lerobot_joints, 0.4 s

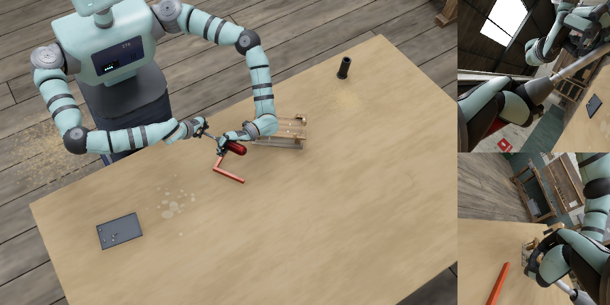R joints 87 26 -76 84 124 -46 -46, 448 150 155, 13 29 -95, -41 89 21, 0, tips 15 35 90, 16 43 90, 6 38 53. L joints 89 56 -111 66 13 84 12, 576 144 200, 21 -80 -56, 17 60 -78, 0, tips 13 -34 102, 18 -39 103, 4 -33 100. Torso joints 221. Base. Camera 1260 -231 1492, -44 27 -86, 51 86 0
{"right_j1.pos": 87.2, "right_j2.pos": 25.6, "right_j3.pos": -76.3, "right_j4.pos": 84.3, "right_j5.pos": 124.0, "right_j6.pos": -46.0, "right_j7.pos": -45.7, "right_grip.pos": 0, "right_thumb_x.pos": 15.2, "right_thumb_y.pos": 34.9, "right_thumb_z.pos": 89.7, "right_index_x.pos": 16.2, "right_index_y.pos": 42.8, "right_index_z.pos": 90.3, "right_middle_x.pos": 5.5, "right_middle_y.pos": 38.0, "right_middle_z.pos": 53.0, "left_j1.pos": 88.6, "left_j2.pos": 56.4, "left_j3.pos": -110.8, "left_j4.pos": 66.5, "left_j5.pos": 13.2, "left_j6.pos": 84.4, "left_j7.pos": 12.0, "left_grip.pos": 0, "left_thumb_x.pos": 12.8, "left_thumb_y.pos": -34.3, "left_thumb_z.pos": 102.0, "left_index_x.pos": 17.9, "left_index_y.pos": -39.0, "left_index_z.pos": 103.2, "left_middle_x.pos": 4.5, "left_middle_y.pos": -33.5, "left_middle_z.pos": 100.4, "t1.pos": 220.7, "forward.pos": 0.0, "left.pos": 0.0, "turn_left.pos": 0.0}

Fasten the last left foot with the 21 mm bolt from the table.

{"right_j1.pos": 87.2, "right_j2.pos": 25.6, "right_j3.pos": -76.3, "right_j4.pos": 84.2, "right_j5.pos": 124.0, "right_j6.pos": -46.0, "right_j7.pos": -45.7, "right_grip.pos": 8, "right_thumb_x.pos": 14.2, "right_thumb_y.pos": 24.9, "right_thumb_z.pos": 90.6, "right_index_x.pos": 15.2, "right_index_y.pos": 51.8, "right_index_z.pos": 92.3, "right_middle_x.pos": 5.6, "right_middle_y.pos": 36.5, "right_middle_z.pos": 61.7, "left_j1.pos": 88.8, "left_j2.pos": 56.7, "left_j3.pos": -110.9, "left_j4.pos": 67.0, "left_j5.pos": 13.5, "left_j6.pos": 83.8, "left_j7.pos": 12.2, "left_grip.pos": 0, "left_thumb_x.pos": 6.8, "left_thumb_y.pos": -55.4, "left_thumb_z.pos": 92.0, "left_index_x.pos": 14.9, "left_index_y.pos": -20.1, "left_index_z.pos": 92.0, "left_middle_x.pos": 4.6, "left_middle_y.pos": -31.3, "left_middle_z.pos": 98.9, "t1.pos": 220.8, "forward.pos": 0.0, "left.pos": -0.1, "turn_left.pos": 0.0}
